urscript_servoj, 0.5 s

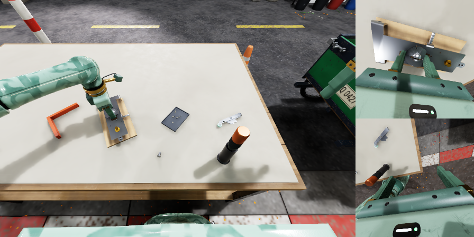R joints 99 79 -62 114 162 -149 99, 402 -405 299, 0 0 -100, 0 -100 0, 110. L joints 83 46 -86 87 107 -96 7, 550 281 50, 1 0 -100, -89 -46 -1, 46. Torso joints 261. Base. Camera 171 -1 525, 58 -1 -81, -1 -100 0
servoj([1.7193, 1.3708, -1.0875, 1.9942, 2.8226, -2.6054, 1.7264]) # right
rq_move(0) # right
servoj([1.4565, 0.8057, -1.5004, 1.5132, 1.8656, -1.6777, 0.1283]) # left
rq_move(149) # left
set_torso([0.261])
set_base([0.000, 0.000, 0.0000])

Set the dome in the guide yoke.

servoj([1.4492, 0.8040, -1.5001, 1.5098, 1.8577, -1.6703, 0.1242]) # left
rq_move(172) # left
